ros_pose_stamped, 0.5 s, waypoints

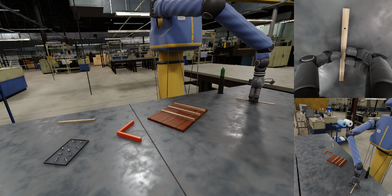R 691 221 4, 0 1 -100, 47 -88 -1, 7, tips 0 -15 157, 15 15 159, -15 15 159. Base. Camera 1337 -765 374, -91 28 -31, 31 95 -6
pose: {position: {x: 0.6914, y: 0.2206, z: 0.0037}, orientation: {x: -0.971, y: -0.241, z: 0.000, w: 0.004}}
gripper: {position: 0.0073}
thumb: {thumb_x: 0.0000, thumb_y: -0.0152, thumb_z: 0.1573}
index: {index_x: 0.0152, index_y: 0.0147, index_z: 0.1592}
middle: {middle_x: -0.0152, middle_y: 0.0147, middle_z: 0.1592}
base: {forward: 0.0000, left: 0.0000, turn_left: 0.000}

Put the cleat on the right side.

pose: {position: {x: 0.6922, y: 0.2199, z: 0.0140}, orientation: {x: -0.971, y: -0.240, z: 0.000, w: 0.004}}
gripper: {position: 0.0000}
thumb: {thumb_x: 0.0000, thumb_y: -0.0051, thumb_z: 0.1515}
index: {index_x: 0.0152, index_y: 0.0067, index_z: 0.1564}
middle: {middle_x: -0.0152, middle_y: 0.0067, middle_z: 0.1563}
